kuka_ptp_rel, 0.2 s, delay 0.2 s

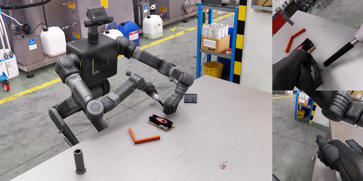R joints 64 8 -74 105 69 -62 10, 306 178 17, -30 16 -94, 15 98 12, 0, tips 54 100 78, 22 45 80, 5 42 80, -11 41 79, -29 51 80. L joints 69 27 -53 72 92 -86 -66, 553 114 -2, 0 -1 -100, 18 98 -1, 0, tips 17 -40 105, 19 -54 107, 7 -45 62, -10 -43 56, -22 -42 51. Torso joints 180. Base. Camera 1614 -1186 973, -64 63 -44, 72 70 -5

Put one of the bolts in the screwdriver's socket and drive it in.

R: PTP_REL {A1 -0.20, A2 0.18, A3 -0.08, A4 0.33, A5 -0.73, A6 0.28, A7 0.31}
L: GRIP(0.2)
L: SET_thumb({thumb_x 1.0, thumb_y -0.2, thumb_z 0.6})
